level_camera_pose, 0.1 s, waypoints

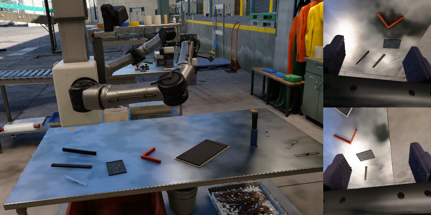R 113 312 1366, 0 100 0, 14 0 -99, 94. L 25 299 1734, -1 100 0, 14 0 -99, 94. Base. Camera 819, -2 31 95, 100 5 0
R528578592500600500514500401094 L506575684499600500514500401094 B500500500

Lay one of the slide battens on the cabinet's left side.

L506575684499600500514500401056
